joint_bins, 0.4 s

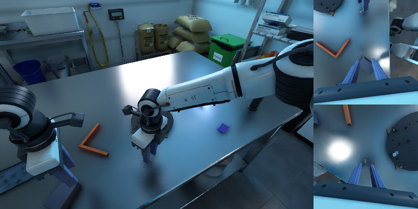R joints 99 2 -121 82 -73 59 -162, 442 27 794, -3 5 -100, 82 -57 -5, 33. L joints 92 65 -96 131 -92 87 6, 340 249 878, 1 0 -100, -87 -50 -1, 46. Torso joints 329. Base. Head 0 41. Camera 154 0 1306, 75 0 -66, 0 -100 0

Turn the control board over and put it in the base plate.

136 158 118 132 134 129 169 99 127 128 127 128 127 127 128 91 130 128 128 128 128 128
